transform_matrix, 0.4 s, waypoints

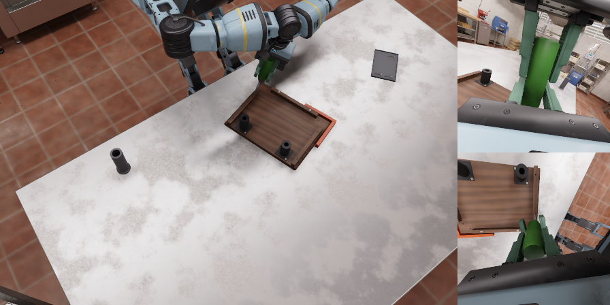R 488 -72 970, -16 -10 -98, -83 -53 18, 33. L 491 -89 935, 52 -86 1, -84 -51 19, 33. Base. Camera 1117 -696 1961, -39 29 -88, 59 81 1
right matrix: 0.535 -0.830 -0.157 0.488 -0.845 -0.526 -0.097 -0.072 -0.003 0.185 -0.983 0.970; gripper: 0.033
left matrix: 0.156 -0.842 0.516 0.491 0.101 -0.506 -0.857 -0.089 0.983 0.186 0.006 0.935; gripper: 0.033
base: 0.000 0.000 0.000

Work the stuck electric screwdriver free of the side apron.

right matrix: 0.534 -0.829 -0.165 0.495 -0.845 -0.526 -0.097 -0.069 -0.006 0.191 -0.982 0.958; gripper: 0.000
left matrix: 0.167 -0.826 0.538 0.507 0.095 -0.529 -0.843 -0.080 0.981 0.192 -0.010 0.923; gripper: 0.000
